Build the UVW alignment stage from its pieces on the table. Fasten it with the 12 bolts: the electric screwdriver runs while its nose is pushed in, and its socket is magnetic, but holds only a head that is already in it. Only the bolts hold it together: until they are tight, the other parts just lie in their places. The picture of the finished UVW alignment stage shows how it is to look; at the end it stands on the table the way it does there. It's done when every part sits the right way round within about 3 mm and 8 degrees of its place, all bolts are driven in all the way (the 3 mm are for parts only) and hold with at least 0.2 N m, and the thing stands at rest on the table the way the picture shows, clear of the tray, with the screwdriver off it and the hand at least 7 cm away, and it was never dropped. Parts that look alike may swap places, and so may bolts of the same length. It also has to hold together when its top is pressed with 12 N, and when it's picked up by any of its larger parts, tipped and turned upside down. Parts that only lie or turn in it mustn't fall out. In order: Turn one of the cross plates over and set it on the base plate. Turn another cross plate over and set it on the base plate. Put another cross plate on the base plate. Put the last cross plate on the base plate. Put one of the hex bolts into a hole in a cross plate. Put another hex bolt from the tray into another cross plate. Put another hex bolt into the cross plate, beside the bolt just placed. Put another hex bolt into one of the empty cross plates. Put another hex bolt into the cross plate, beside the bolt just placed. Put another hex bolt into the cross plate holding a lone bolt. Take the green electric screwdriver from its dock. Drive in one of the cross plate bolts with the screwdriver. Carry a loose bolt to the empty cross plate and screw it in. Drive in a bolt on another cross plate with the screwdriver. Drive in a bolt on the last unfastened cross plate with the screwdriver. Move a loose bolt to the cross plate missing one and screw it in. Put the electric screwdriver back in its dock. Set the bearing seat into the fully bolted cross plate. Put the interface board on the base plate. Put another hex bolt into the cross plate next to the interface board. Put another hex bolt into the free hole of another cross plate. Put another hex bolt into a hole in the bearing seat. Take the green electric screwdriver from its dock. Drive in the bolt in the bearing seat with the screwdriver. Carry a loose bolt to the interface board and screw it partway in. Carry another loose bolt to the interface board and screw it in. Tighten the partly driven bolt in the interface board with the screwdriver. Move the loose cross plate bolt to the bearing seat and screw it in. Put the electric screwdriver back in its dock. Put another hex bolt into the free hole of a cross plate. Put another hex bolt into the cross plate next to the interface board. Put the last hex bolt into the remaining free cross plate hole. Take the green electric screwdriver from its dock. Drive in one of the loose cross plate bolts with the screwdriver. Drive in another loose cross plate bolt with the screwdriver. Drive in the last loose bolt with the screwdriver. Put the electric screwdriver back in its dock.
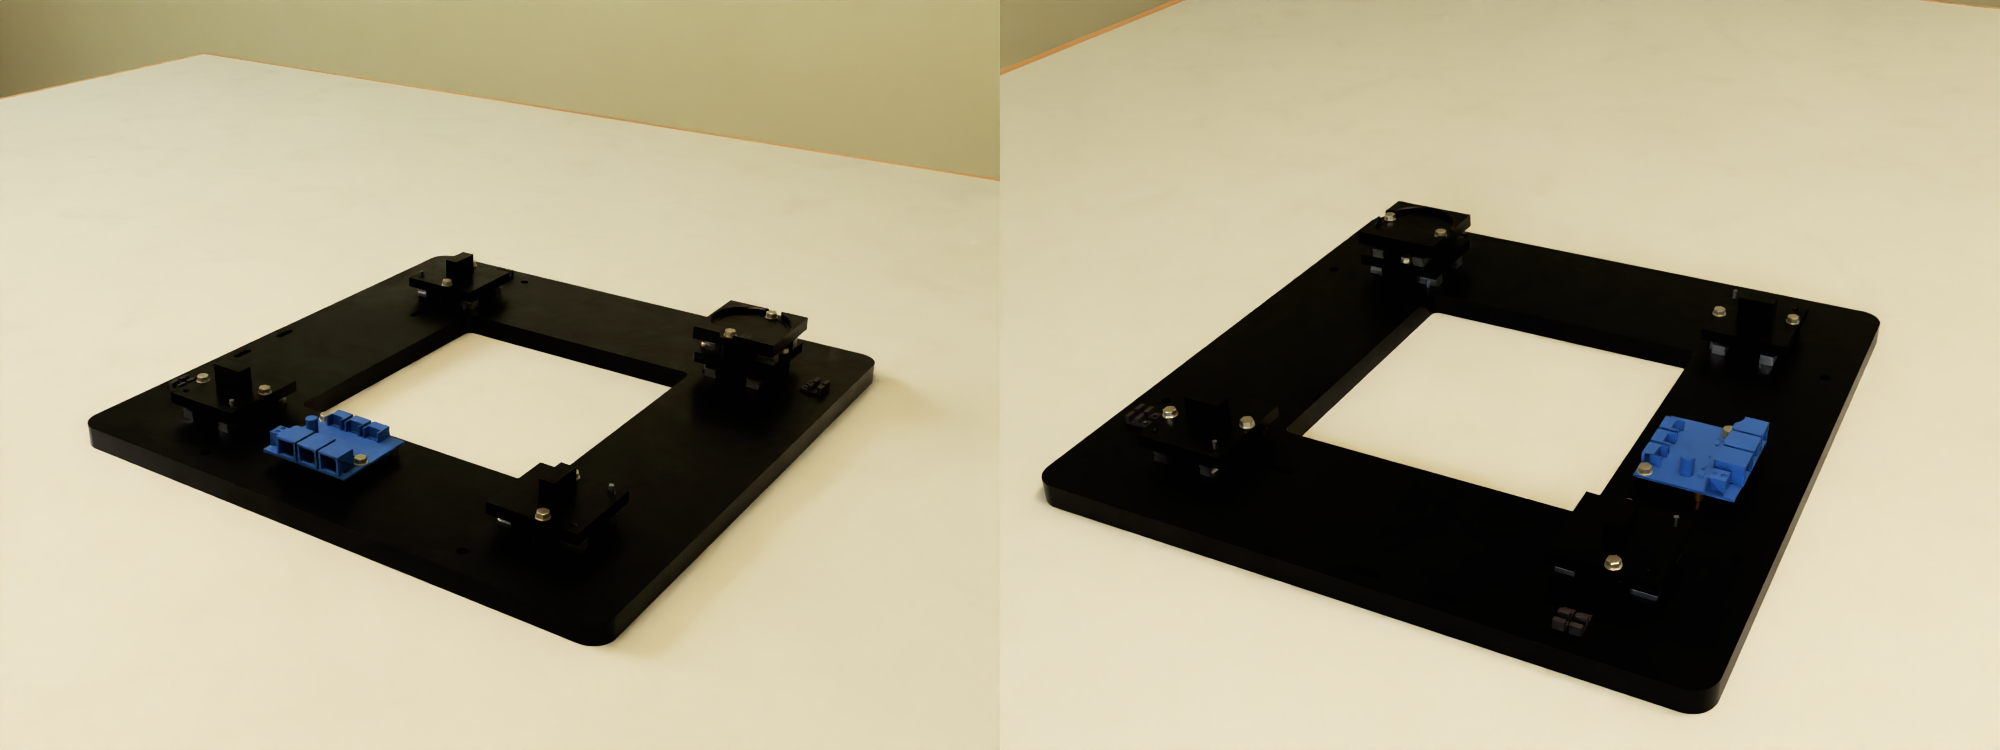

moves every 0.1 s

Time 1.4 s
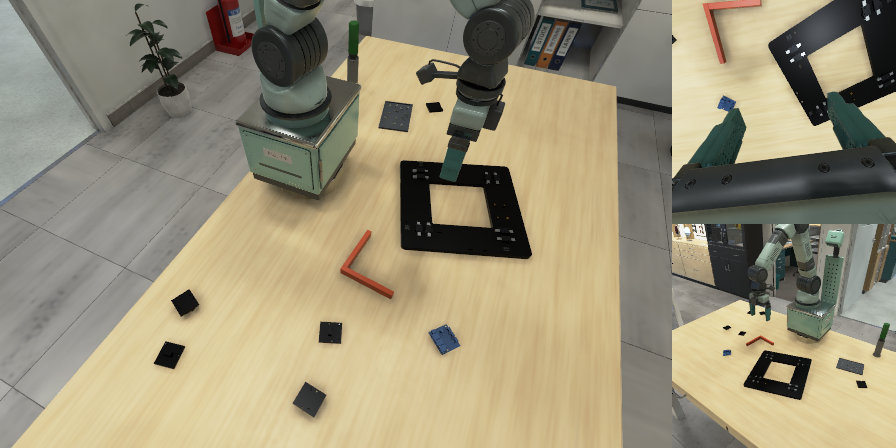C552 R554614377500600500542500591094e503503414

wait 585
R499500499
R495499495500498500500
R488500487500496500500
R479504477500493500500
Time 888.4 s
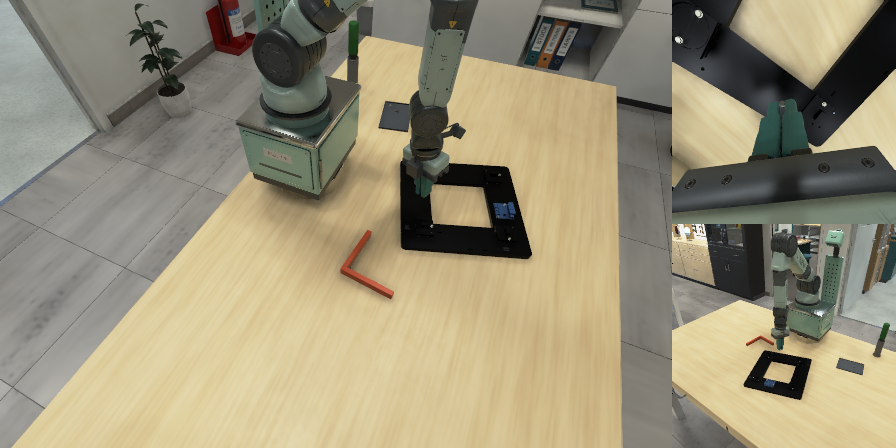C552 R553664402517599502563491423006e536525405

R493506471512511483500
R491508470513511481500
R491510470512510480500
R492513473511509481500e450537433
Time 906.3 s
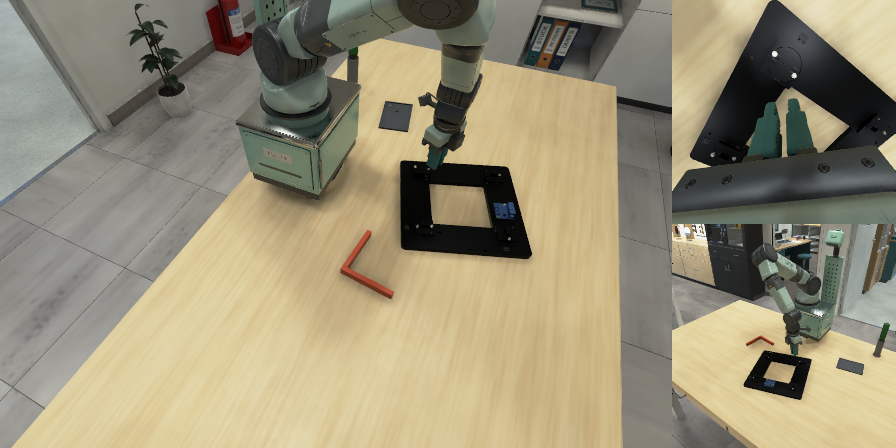C552 R563662428500600508574495567012e534540382

R504499526497472498500
R503499525498472498500e514505514
R503499526499472498500
R503500525499473498500
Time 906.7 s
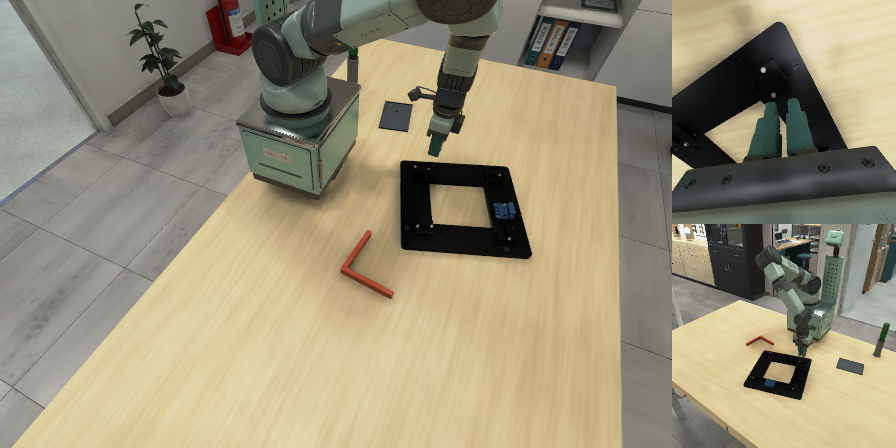C552 R565662439500600505540496592012e541541388

R501500526499472499500e513507513
R500500526500472499500
R499500526500472499500
R499500525500472499500
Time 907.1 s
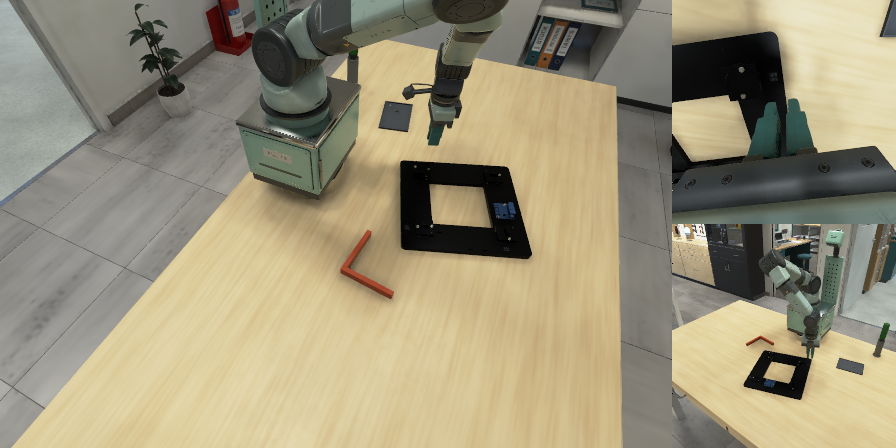C552 R565662450500600504499496600012e546544394

R499500525500472499500e512508514
R498501526500471498500
R498502526501472497500
R498502526501472496500e510507514
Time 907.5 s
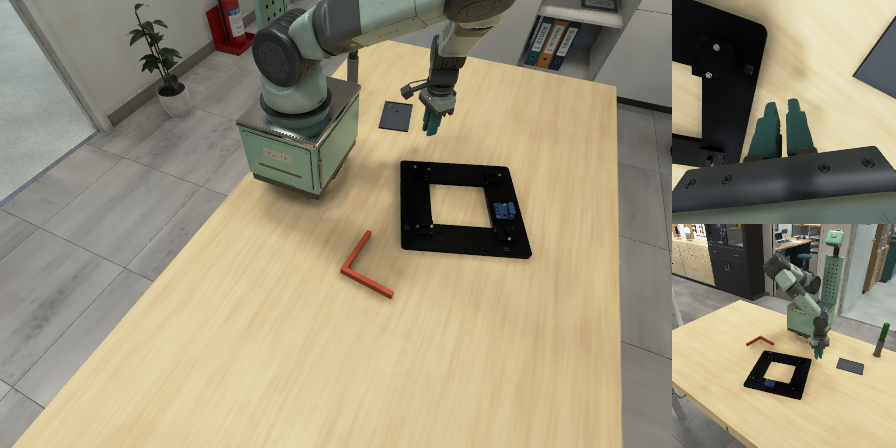C552 R565662461501600505458496591012e551547400

R498501526502472496500
R497501526502472497500
R496501525503473497500
R496501526504473496500
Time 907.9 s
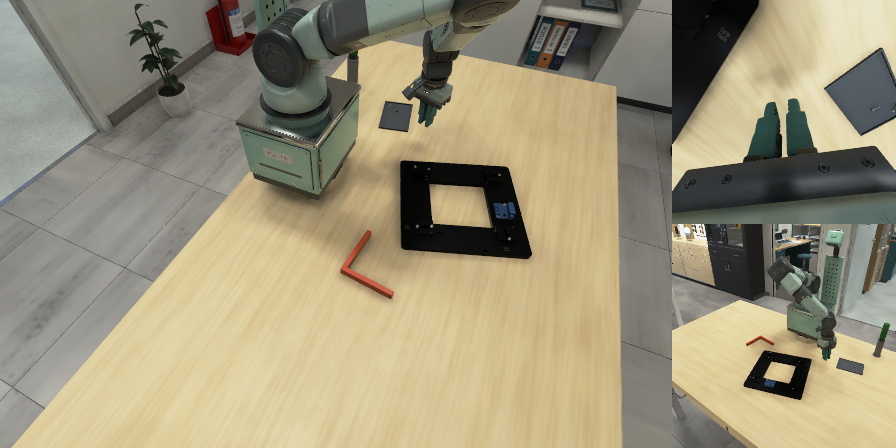C552 R564663472504600509425497566012e555550406

R494502526505473496500e507509507
R494503525506473497500
R493503525506473497500
R493504526507472497500
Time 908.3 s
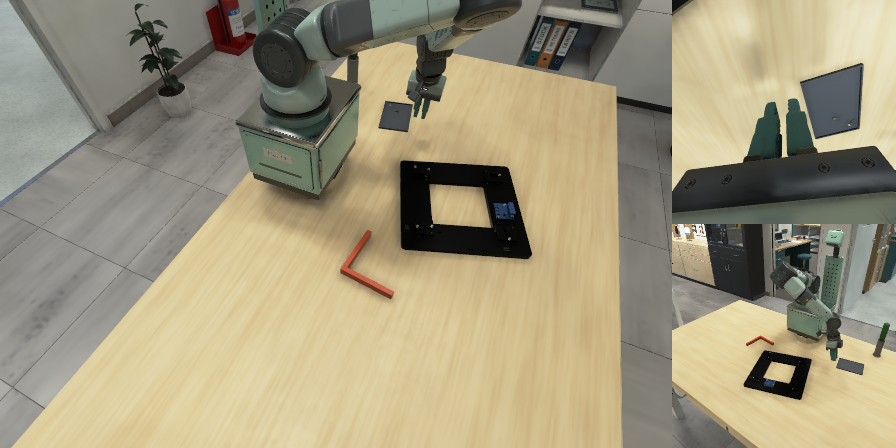C552 R562664483504598518405498531012e558554409

R493504526508472498500
R493504525508473499500e507519501
R492503524508474500500
R491503524508474501500
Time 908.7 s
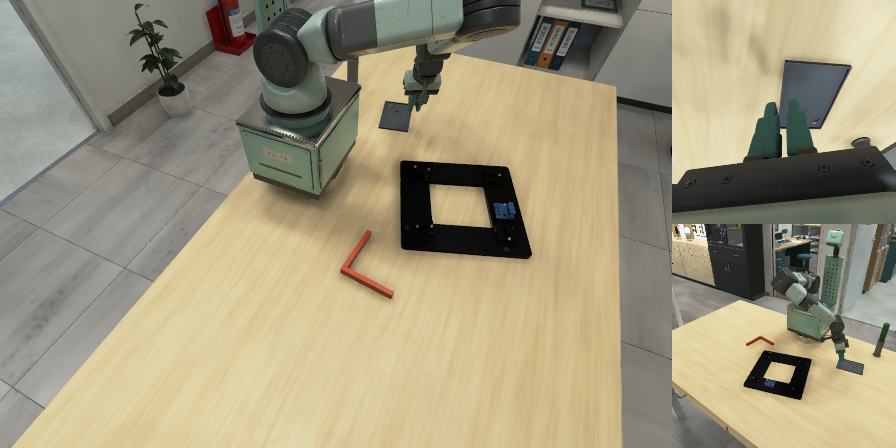C552 R558665494496595530400499490012e561561411

R492504521508476502500
R491505520508477502500
R491505520508477503500e507535497
R490506519508477503500
